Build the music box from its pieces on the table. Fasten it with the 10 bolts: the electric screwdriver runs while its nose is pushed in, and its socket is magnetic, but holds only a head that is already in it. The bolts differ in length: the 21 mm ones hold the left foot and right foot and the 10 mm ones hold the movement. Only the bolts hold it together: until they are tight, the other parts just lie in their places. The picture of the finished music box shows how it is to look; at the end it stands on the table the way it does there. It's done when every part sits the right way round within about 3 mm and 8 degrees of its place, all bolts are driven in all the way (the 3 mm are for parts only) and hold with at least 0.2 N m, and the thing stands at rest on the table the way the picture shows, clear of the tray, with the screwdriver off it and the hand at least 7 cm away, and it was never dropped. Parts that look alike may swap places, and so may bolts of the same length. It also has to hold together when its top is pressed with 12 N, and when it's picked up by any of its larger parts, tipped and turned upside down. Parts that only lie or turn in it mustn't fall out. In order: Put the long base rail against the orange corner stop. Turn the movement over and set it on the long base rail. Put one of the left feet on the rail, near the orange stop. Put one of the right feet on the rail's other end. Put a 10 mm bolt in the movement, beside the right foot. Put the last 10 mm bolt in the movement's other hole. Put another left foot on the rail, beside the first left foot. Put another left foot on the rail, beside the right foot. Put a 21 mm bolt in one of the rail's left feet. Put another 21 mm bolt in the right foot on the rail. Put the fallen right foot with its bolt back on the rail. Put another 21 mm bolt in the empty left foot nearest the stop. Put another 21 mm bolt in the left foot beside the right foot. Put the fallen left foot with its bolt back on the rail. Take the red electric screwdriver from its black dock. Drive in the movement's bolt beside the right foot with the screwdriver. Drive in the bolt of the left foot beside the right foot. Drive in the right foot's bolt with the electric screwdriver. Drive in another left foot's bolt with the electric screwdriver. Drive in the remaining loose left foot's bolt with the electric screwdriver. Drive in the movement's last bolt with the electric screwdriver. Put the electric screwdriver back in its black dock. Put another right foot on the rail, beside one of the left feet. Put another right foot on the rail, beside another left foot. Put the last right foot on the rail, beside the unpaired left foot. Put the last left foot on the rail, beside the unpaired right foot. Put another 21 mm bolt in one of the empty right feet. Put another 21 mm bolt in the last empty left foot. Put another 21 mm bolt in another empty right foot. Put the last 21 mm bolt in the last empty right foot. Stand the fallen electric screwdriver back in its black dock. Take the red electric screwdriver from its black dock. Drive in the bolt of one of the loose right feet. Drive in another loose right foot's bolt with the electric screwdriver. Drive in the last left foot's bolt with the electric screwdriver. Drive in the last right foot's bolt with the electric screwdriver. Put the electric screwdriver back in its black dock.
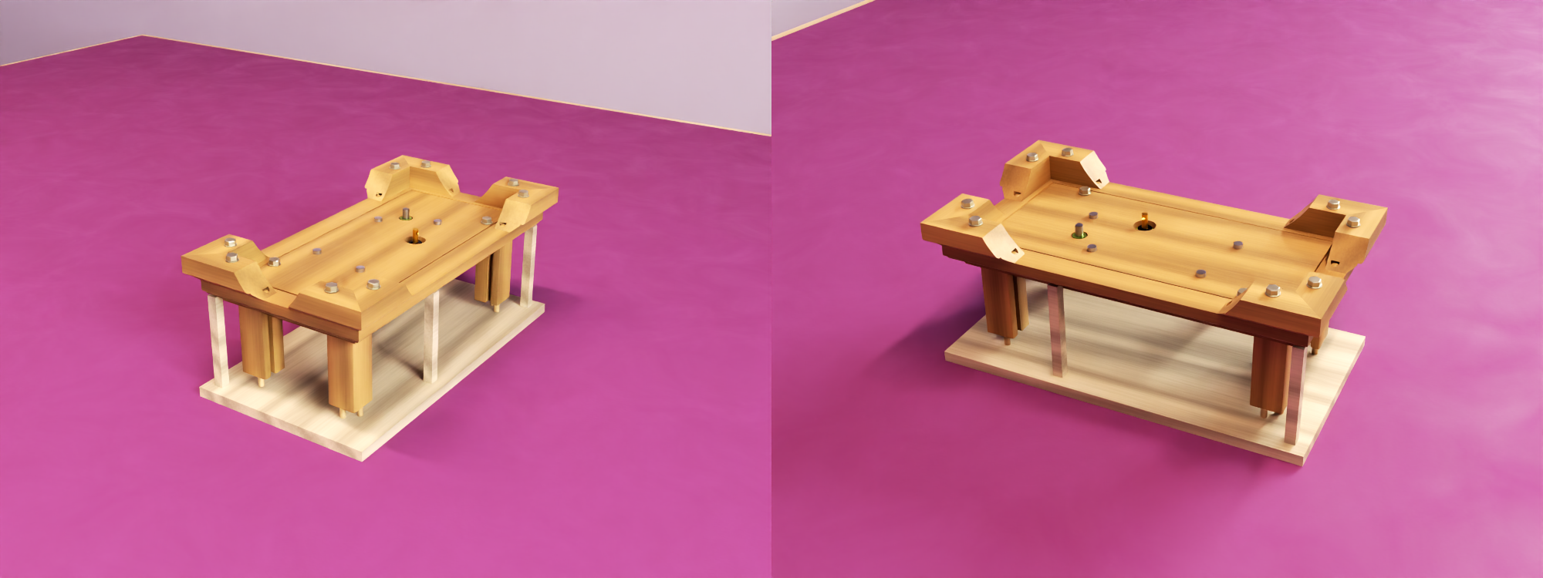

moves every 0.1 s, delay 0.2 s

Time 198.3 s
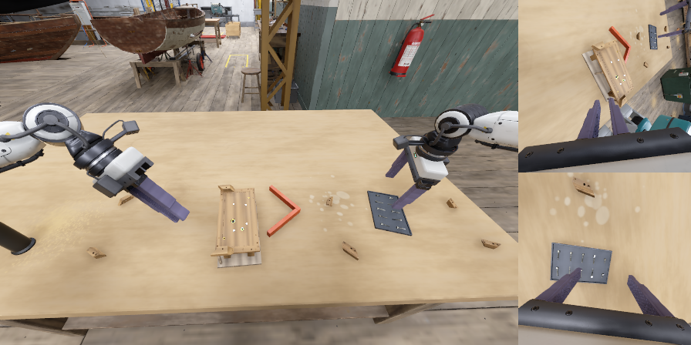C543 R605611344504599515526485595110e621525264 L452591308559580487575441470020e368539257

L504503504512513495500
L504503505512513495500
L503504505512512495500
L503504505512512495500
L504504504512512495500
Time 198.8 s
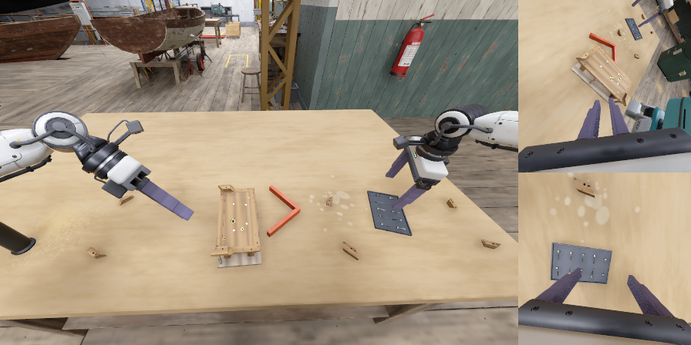C543 R605611344504599515526485595110e621525264 L454593311563577490558444440020e368542257

L505503504512512495500
L504503504512512496500
L504503504513512496500
L504504504513512495500
L503503505513512495500
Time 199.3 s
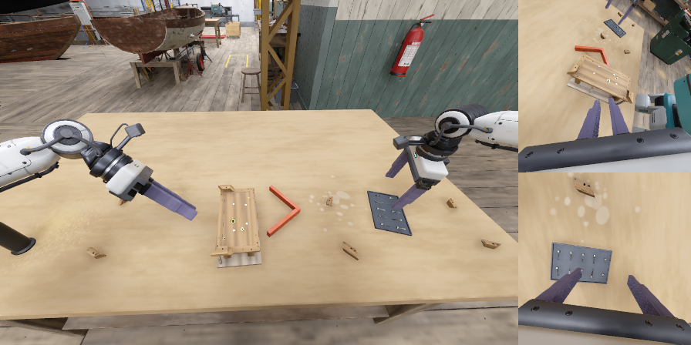C543 R605611344504599515526485595110e621525264 L457595313568573492536457418020e368545257

L503503505513511496500
L503503505513511496500
L503503504513511496500
L504504504514511496500
L504504504514511496500e501502500
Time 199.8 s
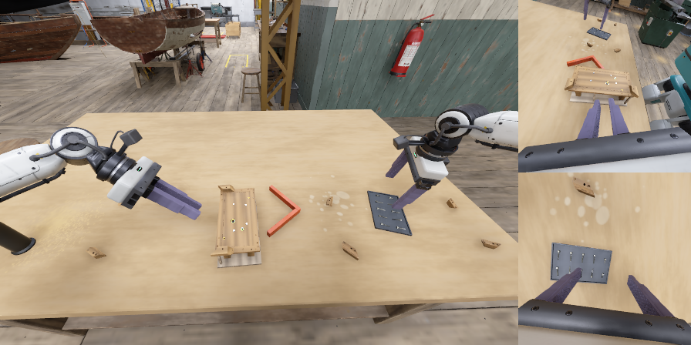C543 R605611344504599515526485595110e621525264 L458597315573569494513477404020e369548257

L503505504513510496500
L503508504511509497500
L503515503508507498500
L502520502506504498500
L500525500
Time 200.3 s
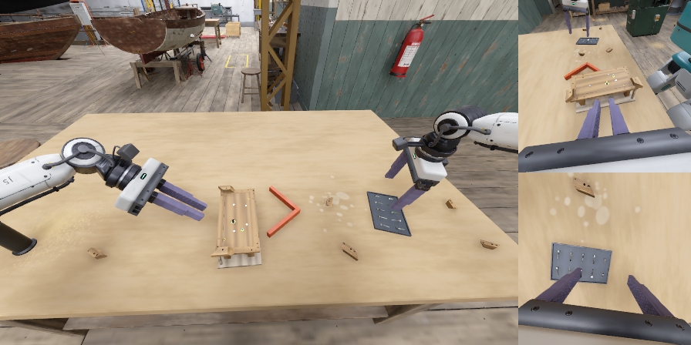C543 R605612344504599515526485595110e621526264 L461602318576565495495499400020e370552258

L500525500
L500519500
L500512500
hold
hold
